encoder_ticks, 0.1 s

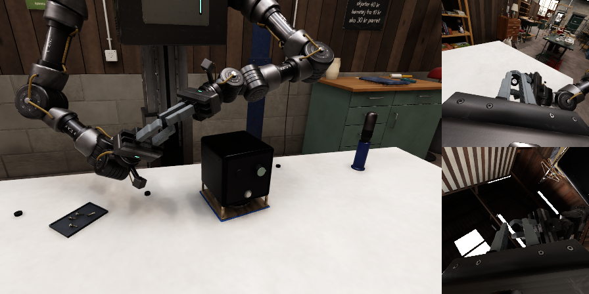R joints 8 28 -61 82 43 54 7, 449 -130 251, 53 58 62, -31 81 -49, 30. L joints 53 22 -98 109 9 -22 -127, 446 -118 271, 35 -90 -26, -93 -36 0, 17. Torso joints 876. Base. Camera 1010 -241 447, -83 38 -40, 41 91 2
2139,2365,1358,2986,2543,2661,2123,30,2650,2300,929,3290,2151,1793,600,17,876,0,0,2048

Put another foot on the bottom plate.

2126,2365,1366,2976,2548,2680,2131,30,2650,2322,928,3314,2153,1790,595,0,876,0,0,2048
